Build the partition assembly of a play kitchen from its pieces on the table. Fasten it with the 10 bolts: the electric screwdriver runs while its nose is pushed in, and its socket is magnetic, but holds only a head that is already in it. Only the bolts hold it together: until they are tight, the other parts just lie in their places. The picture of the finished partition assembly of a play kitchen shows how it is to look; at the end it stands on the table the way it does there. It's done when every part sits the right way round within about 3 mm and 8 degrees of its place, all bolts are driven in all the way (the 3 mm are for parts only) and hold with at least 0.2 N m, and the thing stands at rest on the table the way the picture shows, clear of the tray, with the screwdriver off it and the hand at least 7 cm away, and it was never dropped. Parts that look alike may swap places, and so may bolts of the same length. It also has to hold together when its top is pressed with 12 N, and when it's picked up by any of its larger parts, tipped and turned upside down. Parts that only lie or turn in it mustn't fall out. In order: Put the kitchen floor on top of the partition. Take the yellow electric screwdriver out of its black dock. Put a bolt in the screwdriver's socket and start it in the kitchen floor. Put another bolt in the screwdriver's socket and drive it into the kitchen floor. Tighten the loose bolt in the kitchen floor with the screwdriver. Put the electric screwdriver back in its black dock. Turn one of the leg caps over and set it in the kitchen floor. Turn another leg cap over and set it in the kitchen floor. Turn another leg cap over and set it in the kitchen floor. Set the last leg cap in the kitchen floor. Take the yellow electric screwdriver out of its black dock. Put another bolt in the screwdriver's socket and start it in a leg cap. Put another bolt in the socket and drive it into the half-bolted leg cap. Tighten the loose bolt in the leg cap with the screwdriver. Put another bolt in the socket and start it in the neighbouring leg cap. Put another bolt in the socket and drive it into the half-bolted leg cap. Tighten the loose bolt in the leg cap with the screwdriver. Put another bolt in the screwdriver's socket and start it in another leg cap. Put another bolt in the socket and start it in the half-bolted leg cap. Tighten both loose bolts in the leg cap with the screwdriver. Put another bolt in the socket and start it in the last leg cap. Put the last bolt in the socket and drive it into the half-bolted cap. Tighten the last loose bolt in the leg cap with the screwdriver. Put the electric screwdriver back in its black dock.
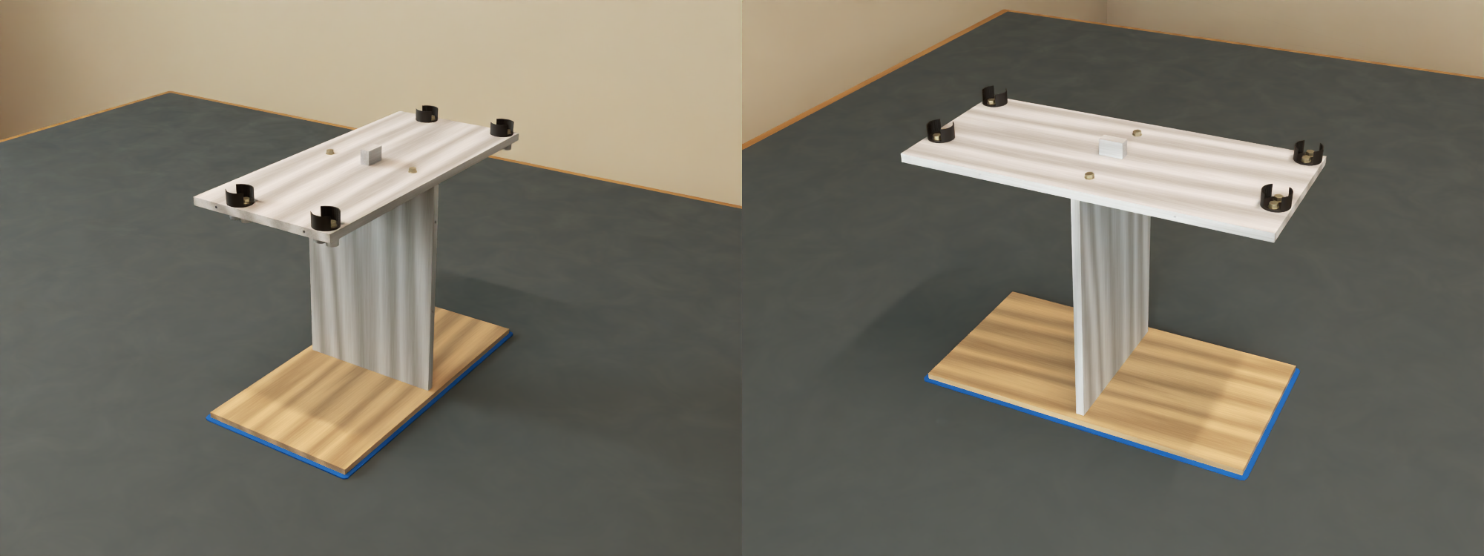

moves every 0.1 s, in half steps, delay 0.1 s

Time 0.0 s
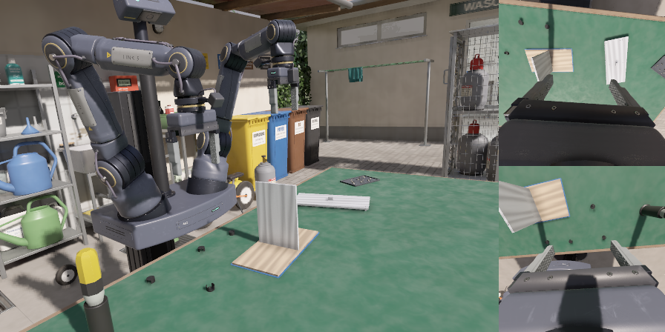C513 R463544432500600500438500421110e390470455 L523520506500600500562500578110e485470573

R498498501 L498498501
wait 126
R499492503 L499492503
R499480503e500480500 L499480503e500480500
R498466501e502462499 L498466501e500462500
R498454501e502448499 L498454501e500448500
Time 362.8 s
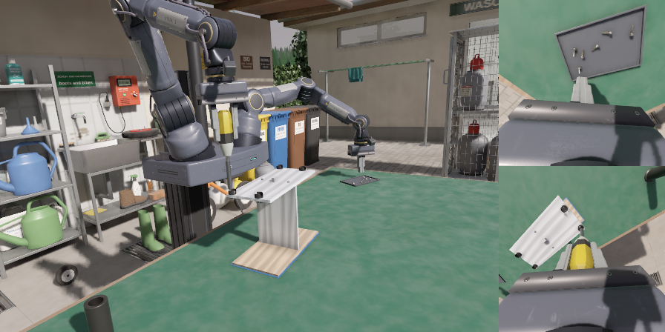C513 R481529439500600499408500462033e423440482 L621604617500600500401500489000e563505650

R498502501
R498504501
R496502502
R496502502
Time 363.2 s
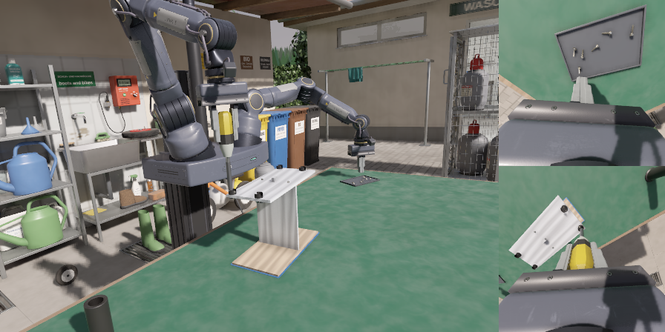C513 R481530439500600499408500462033e423440482 L621604617500600500401500489000e563505650

hold
hold
hold
hold
hold
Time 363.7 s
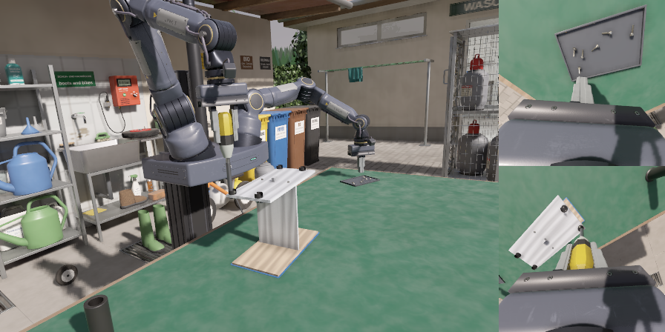C513 R481530439500600499408500462033e423440482 L621604617500600500401500489000e563505650

hold
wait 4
R497498503
hold
R496498500
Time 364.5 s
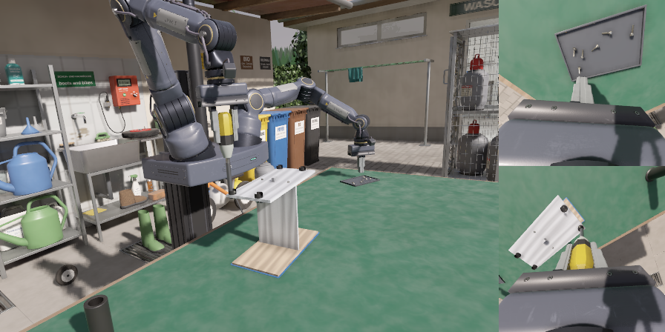C513 R481530439500600499408500462033e423440482 L621604617500600500401500489000e563505650

R497498497
R501498497
R502498499501500502500
R502498504
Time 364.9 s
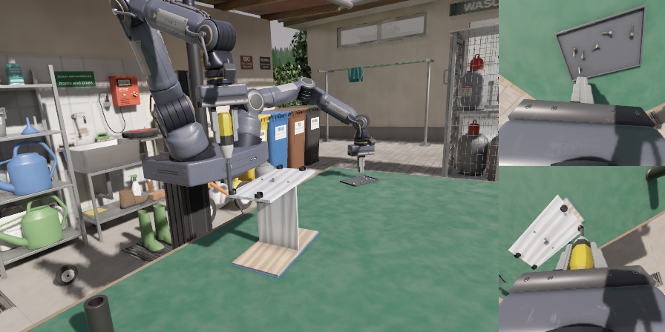C513 R481530439500600500408499462033e423441482 L621604617500600500401500489000e563505650

R497498503
R494498502
hold
R497498497
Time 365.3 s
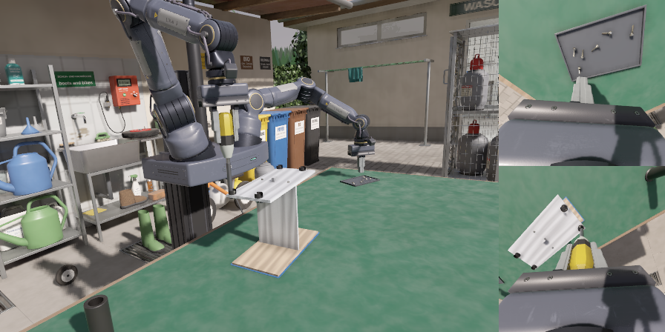C513 R481530439500600499408499462033e423440482 L621604617500600500401500489000e563505650

hold
R498498501
R497500503
hold
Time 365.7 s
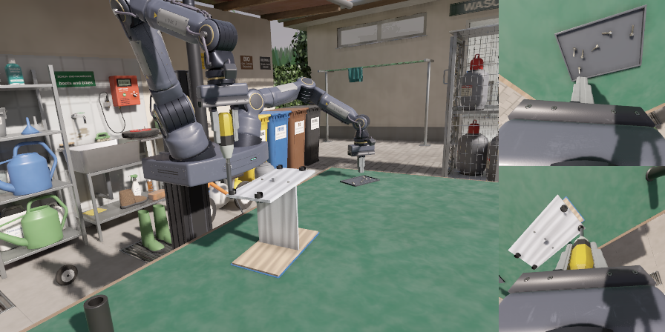C513 R481530439499600500408499462033e423440482 L621604617500600500401500489000e563505650

hold
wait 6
R498502501
R497504499
R496506500
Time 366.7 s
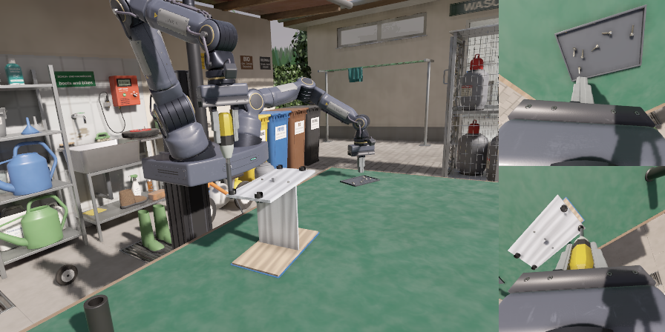C513 R481531439499600499408499462033e423441482 L621604617500600500401500489000e563505650

R496508500
hold
R498506501
R498508501
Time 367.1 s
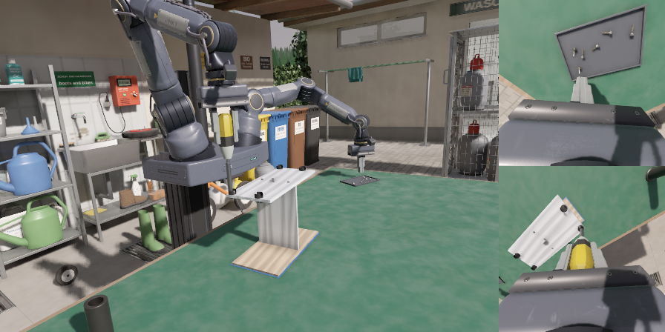C513 R481531439499600499408499462033e423441482 L621604617500600500401500489000e563505650

hold
hold
hold
hold
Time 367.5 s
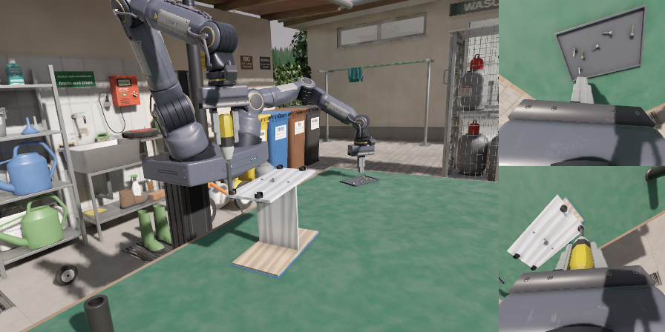C513 R481531439499600499408499462033e423441481 L621604617500600500401500489000e563505650

hold
hold
hold
hold
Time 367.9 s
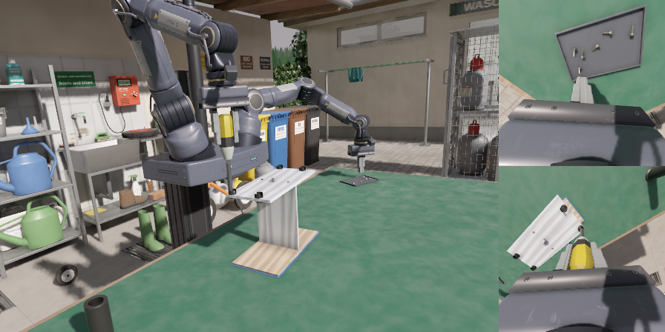C513 R481531439499600499408499462033e423441481 L621604617500600500401500489000e563505650

hold
hold
hold
R496508502
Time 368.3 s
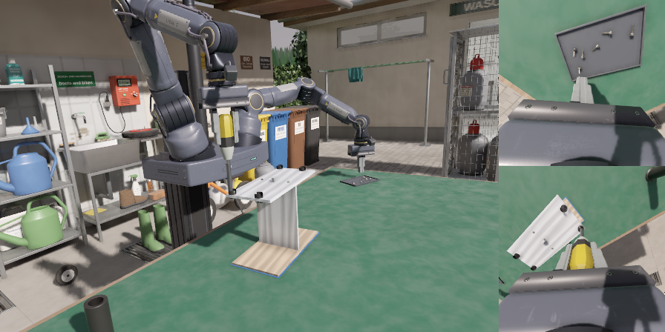C513 R481531439499600499408499462033e423441481 L621604617500600500401500489000e563505650

R496510502
R496510502
R496510502
hold
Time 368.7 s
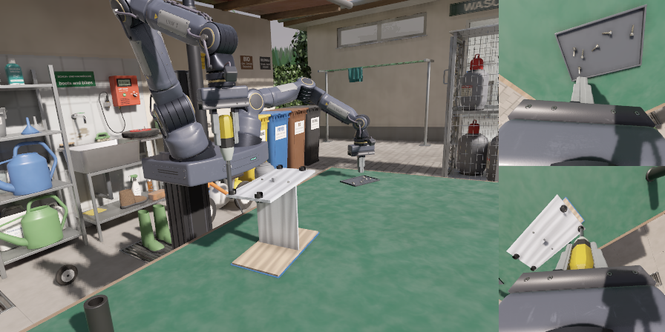C513 R481532439499600499408499462033e423441481 L621604617500600500401500489000e563505650

hold
hold
hold
hold
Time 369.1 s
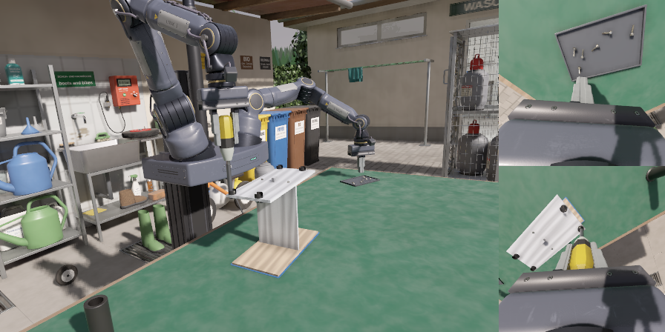C513 R481532439499600499408499462033e423441481 L621604617500600500401500489000e563505650

hold
hold
hold
hold
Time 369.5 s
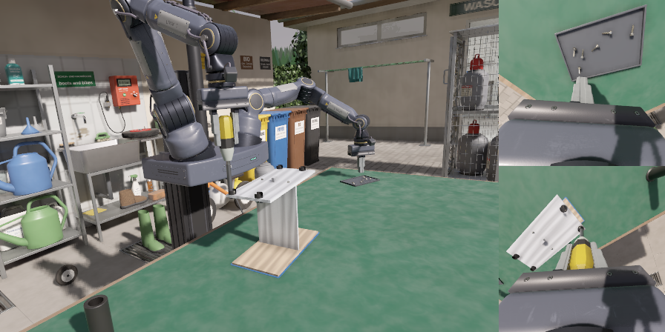C513 R481532439499600499408499462033e423441481 L621604617500600500401500489000e563505650

hold
hold
hold
hold
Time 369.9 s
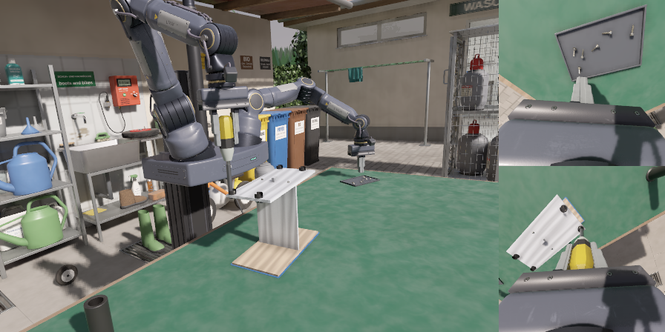C513 R481532439499600499408499462033e423441481 L621604617500600500401500489000e563505650

hold
hold
hold
hold
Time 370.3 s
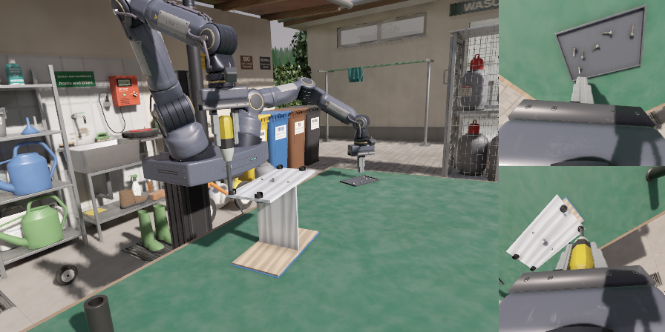C513 R481532439499600499408499462033e423441481 L621604617500600500401500489000e563505650

hold
hold
hold
hold
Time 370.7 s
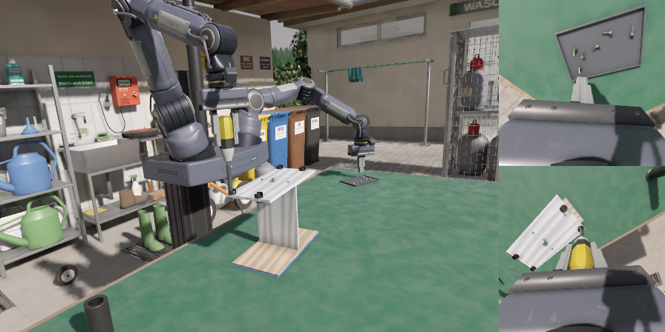C513 R481532439499600499408499462033e423441481 L621604617500600500401500489000e563505650

hold
hold
hold
hold
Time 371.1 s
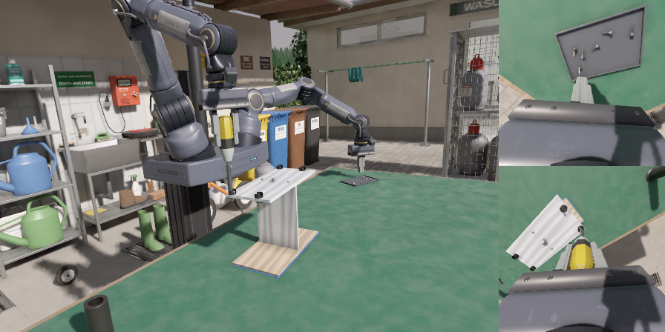C513 R481532439499600499408499462033e423441481 L621604617500600500401500489000e563505650

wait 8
L498500496
L499504492502498499500
L498508486502496499500
L500512483500496500500
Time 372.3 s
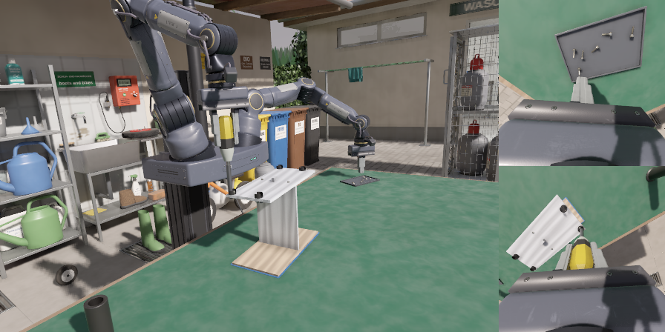C513 R481532439499600499408499462033e423441481 L621605616500600501401500488000e564505649

L501512487500496500500
L500510494
L499508498
L497506499
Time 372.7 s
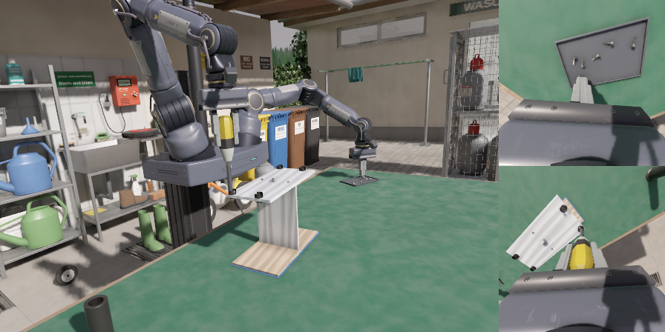C513 R481532439499600499408499462033e423441481 L622608614499600501401500486000e565507647

hold
L497502497
L498502496
L497500493
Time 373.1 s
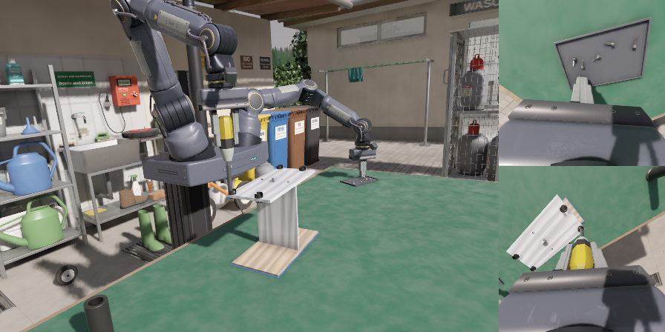C513 R481532439500600499408499462033e423441481 L622608613500600501401500486000e565507647

L495500489
L495500487
L495500489
L497502493
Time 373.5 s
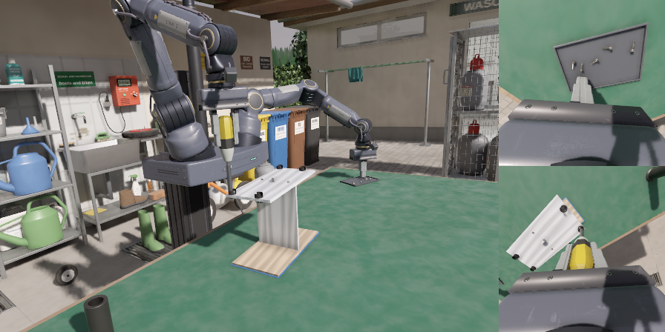C513 R481532439500600499408499462033e423441481 L622608611500600501401500486000e566507646

L498502494
L497500497
hold
L497498499
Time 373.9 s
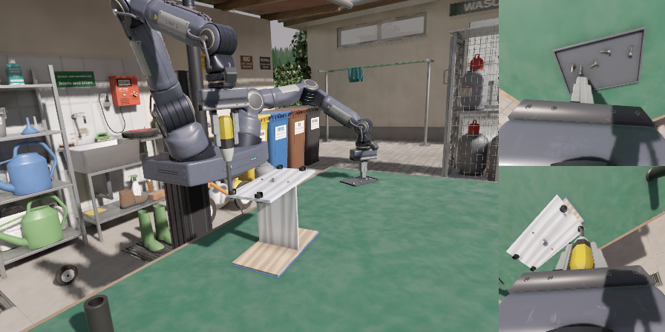C513 R481532439499600499408499462033e423441481 L622608611500600501401500486000e566507646

L497496499
L498492501
L498492501
hold
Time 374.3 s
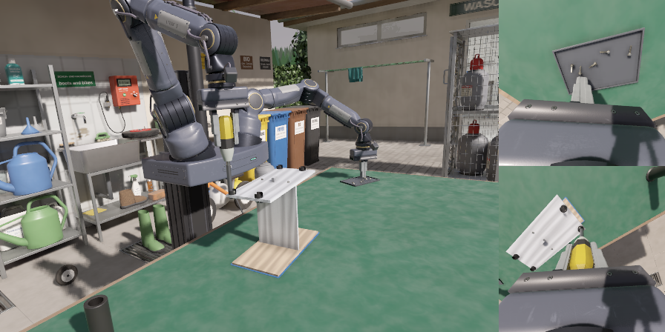C513 R481532439499600499408499462033e423441481 L622608611500600501401500486000e566507646

hold
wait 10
L498496501500500500514
L499490503500500500510
L502484504502500499500
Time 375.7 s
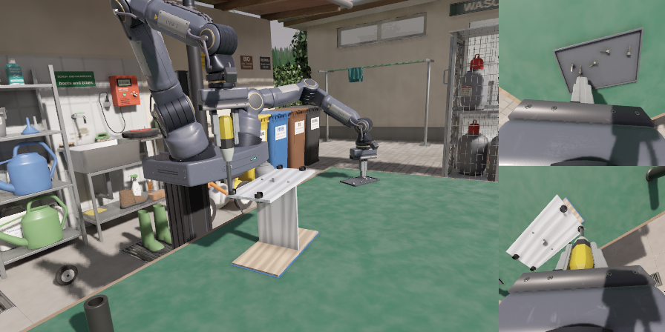C513 R481532439499600499408499462033e423441481 L622607611499600501401500486001e566506646

L503480507504500500500
L505480511504500500500
L503490512504500500500
L501500508
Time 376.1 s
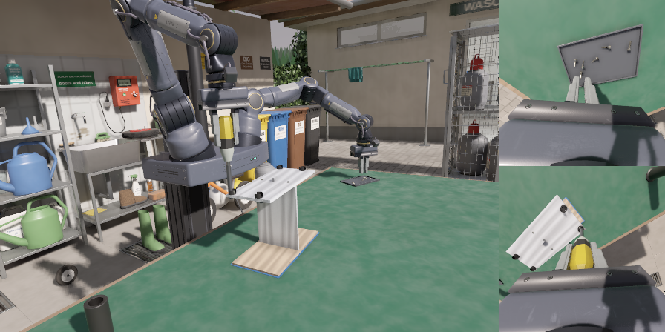C513 R481532439499600499408499462033e423441481 L623604613499600503401500486010e566504646

L500502504
hold
hold
hold
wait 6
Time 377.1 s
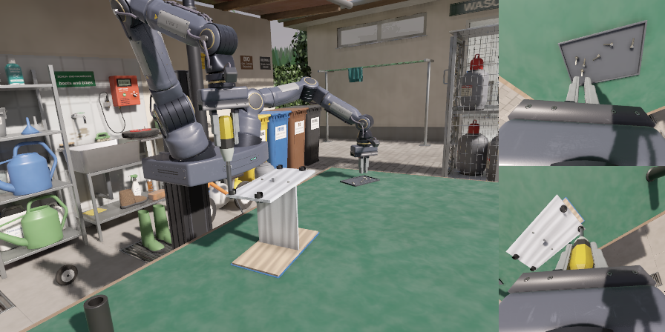C513 R481532439499600499408499462033e423441481 L623604613499600504401500486010e566504646

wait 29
L500506500500498500500
L500516500500494500500
L497520499
L497518499
L497514499
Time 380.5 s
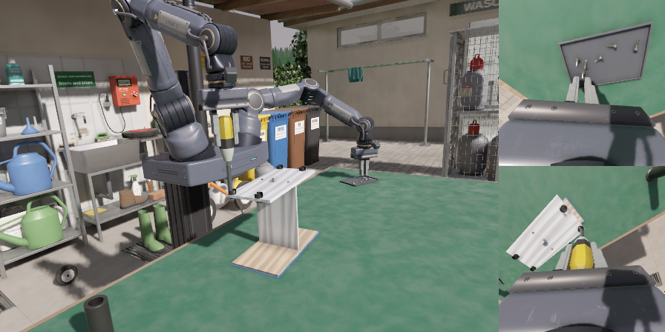C513 R481532439499600499408499462033e423441481 L623608613499600504401500483010e567507645

L496510502
L496506502
hold
hold
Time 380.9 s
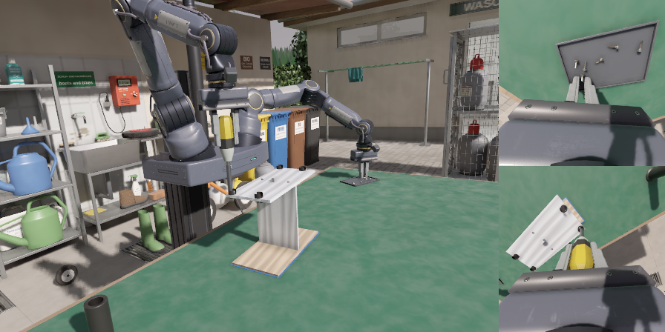C513 R481532439499600499408499462033e423441481 L623610613499600504401500483010e567508645

L498500501500500500490
hold
hold
hold
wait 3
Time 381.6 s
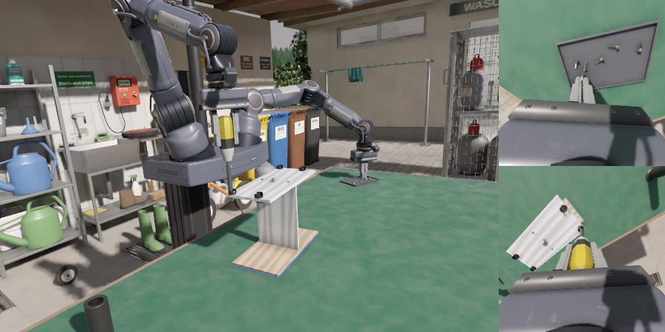C513 R481532439499600499408499462033e423441481 L623610613499600504401500483001e567508645

hold
hold
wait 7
R496498502
R496488500
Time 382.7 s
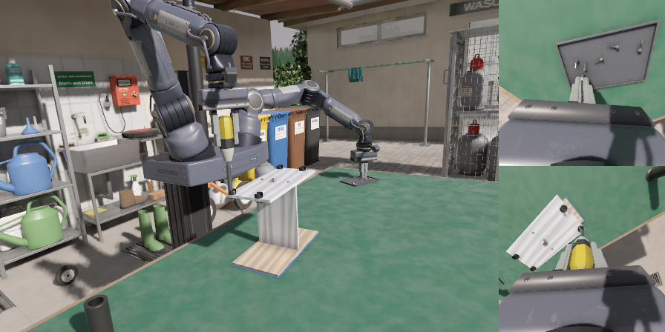C513 R481532439500600499408499462033e423441481 L623610613499600504401500483002e567508645

R497486499
R499484498
R502486499
R506492498
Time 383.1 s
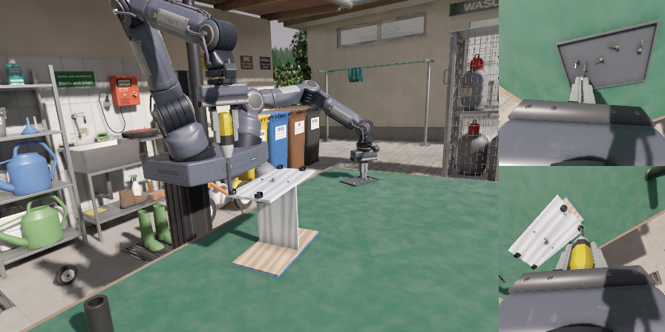C513 R481530439499600500408499462033e423441482 L623610613499600504401500483002e567508645

R507496497
R505498496
R503500497
R501500497
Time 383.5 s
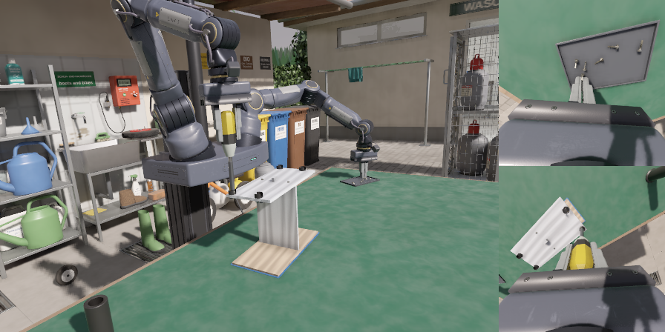C513 R483530438499600500408499462033e424441481 L623610613499600504401500483002e567508645

hold
R498500501499498498500
R498500501499482498500
R496500502500462500500
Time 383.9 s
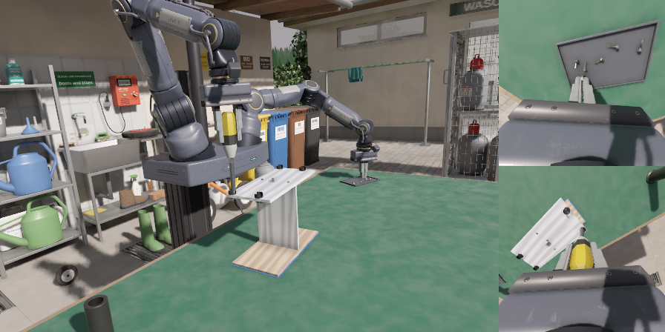C513 R483530438500600499410500457033e424441480 L623610613499600504401500483002e567508645

R498500501500440500500
R499500503500424500500
R500500500500416500500
R499502498502416499500
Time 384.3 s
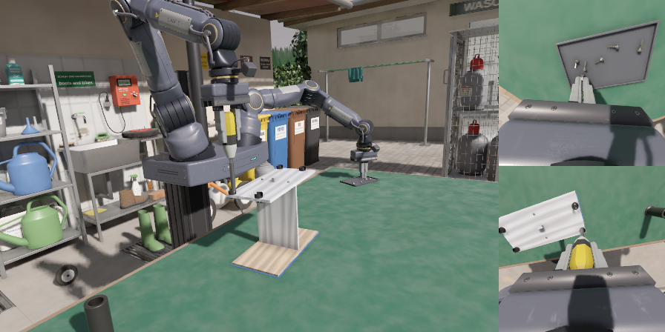C513 R483530438500600499442499418033e424442480 L623610613499600504401500483002e567508645

R499502498502414499500
R496502500500416500500e491508489
R494502500500426500500
R492502501500440500500
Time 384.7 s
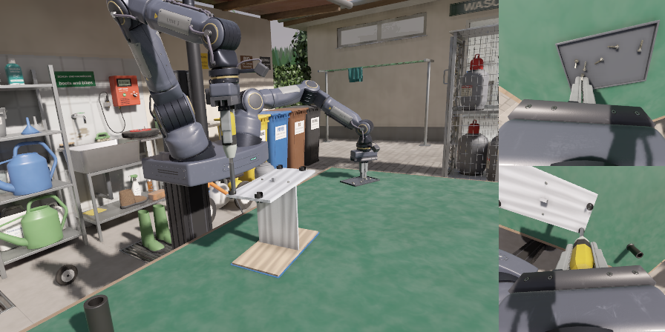C513 R483530438500600500498500400033e422443478 L623610613499600504401500483002e567508645

R494502502500488500500
R497500503500538500500
R499502503501578502500
R498502501503600501500
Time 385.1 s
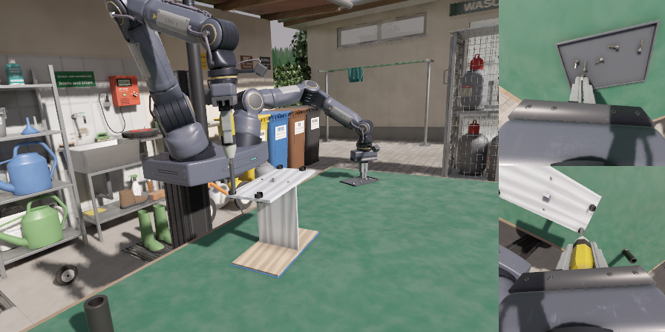C513 R483530438500600499480499402033e422442479 L623610613499600504401500483002e567508645

R497502499502610499500
R497502499502614499500
R498498501500608500500
R498498501500600500500
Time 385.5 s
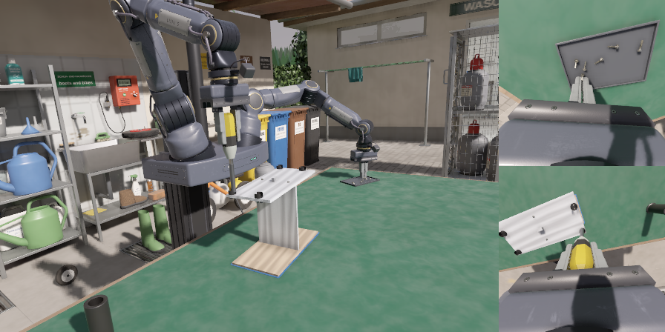C513 R483531438500600500416500445033e424441480 L623610613499600504401500483002e567508645

R498498501500564500500
R498500501500516500500
R498500501500486500500
R496500502502476499500
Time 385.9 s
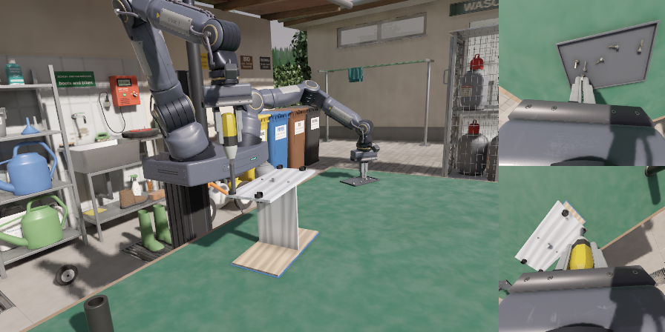C513 R483531438500600499406500466033e425441480 L623610613499600504401500483002e567508645

R496500502502482499500
hold
R499500503
hold
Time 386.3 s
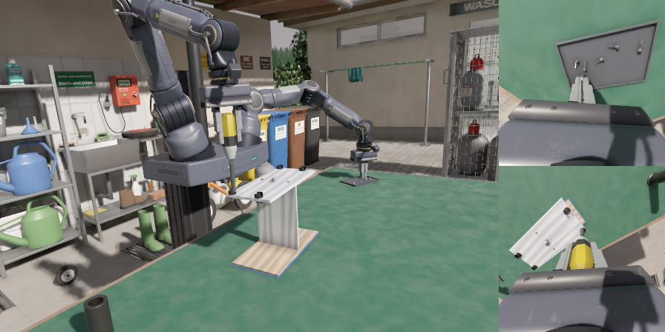C513 R483531438500600499409500459033e424441480 L623610613499600504401500483002e567508645

hold
hold
hold
hold
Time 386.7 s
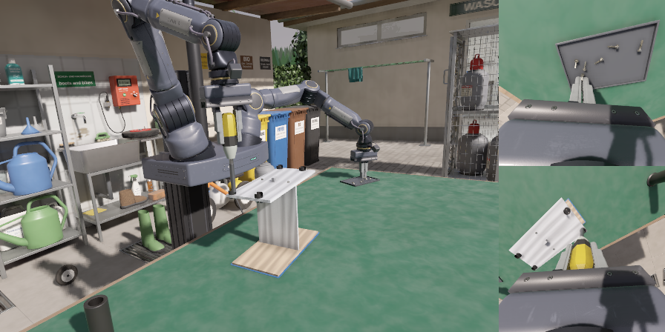C513 R483531438500600499409500459033e425441480 L623610613499600504401500483002e567508645

R498506501
R498512501
R496514502
R496512502
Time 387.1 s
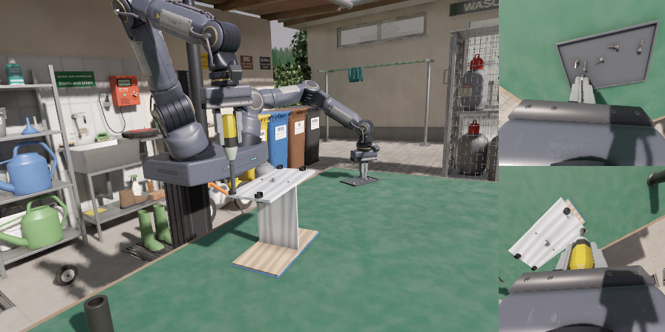C513 R483532438500600499409500459033e425441480 L623610613499600504401500483002e567508645

hold
hold
hold
hold
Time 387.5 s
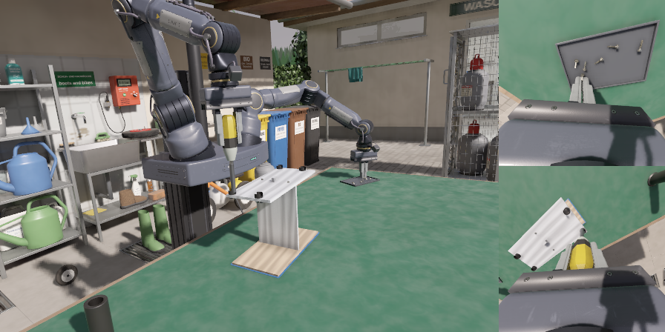C513 R483532438500600499409500459033e425441480 L623610613499600504401500483002e567508645

hold
hold
hold
hold
